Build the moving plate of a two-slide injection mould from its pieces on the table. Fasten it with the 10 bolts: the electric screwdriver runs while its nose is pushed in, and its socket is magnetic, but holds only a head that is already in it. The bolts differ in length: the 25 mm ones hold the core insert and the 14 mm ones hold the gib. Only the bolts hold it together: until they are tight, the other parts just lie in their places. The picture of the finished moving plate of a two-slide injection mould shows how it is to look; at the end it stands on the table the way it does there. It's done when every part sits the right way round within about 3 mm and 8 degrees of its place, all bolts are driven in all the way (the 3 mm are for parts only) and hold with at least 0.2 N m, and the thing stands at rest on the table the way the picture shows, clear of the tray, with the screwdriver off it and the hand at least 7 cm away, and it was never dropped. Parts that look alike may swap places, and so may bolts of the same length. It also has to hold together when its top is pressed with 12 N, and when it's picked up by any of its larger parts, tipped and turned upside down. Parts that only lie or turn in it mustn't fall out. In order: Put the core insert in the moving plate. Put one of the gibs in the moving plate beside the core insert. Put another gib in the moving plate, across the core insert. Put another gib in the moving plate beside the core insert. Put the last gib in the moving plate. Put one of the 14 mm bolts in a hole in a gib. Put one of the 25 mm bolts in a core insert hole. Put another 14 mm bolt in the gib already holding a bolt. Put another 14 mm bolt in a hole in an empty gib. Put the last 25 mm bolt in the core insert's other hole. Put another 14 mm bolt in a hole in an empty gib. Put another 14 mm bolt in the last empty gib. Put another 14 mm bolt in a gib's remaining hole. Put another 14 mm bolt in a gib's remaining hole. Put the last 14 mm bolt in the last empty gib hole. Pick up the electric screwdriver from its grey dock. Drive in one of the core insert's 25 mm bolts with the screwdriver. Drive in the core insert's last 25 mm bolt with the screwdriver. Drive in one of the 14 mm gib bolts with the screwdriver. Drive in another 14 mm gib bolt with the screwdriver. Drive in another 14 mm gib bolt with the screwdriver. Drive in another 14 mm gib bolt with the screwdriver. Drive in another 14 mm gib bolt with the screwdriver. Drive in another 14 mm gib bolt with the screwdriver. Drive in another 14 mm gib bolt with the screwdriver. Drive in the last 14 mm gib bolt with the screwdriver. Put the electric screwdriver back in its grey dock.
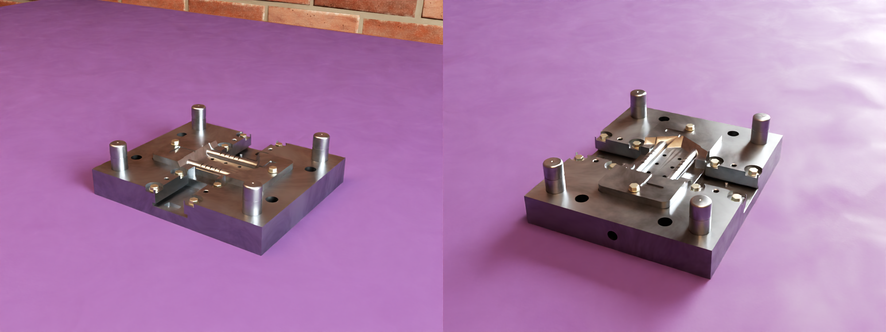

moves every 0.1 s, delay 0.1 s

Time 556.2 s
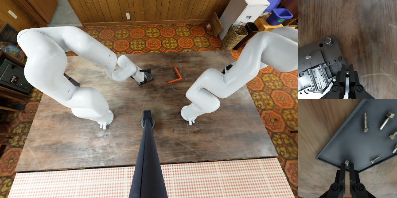C569 R665692375466594503490499400008e616572323 L496687360548588503507500400006e429560303

R500502500
L501501501
hold
L500500501
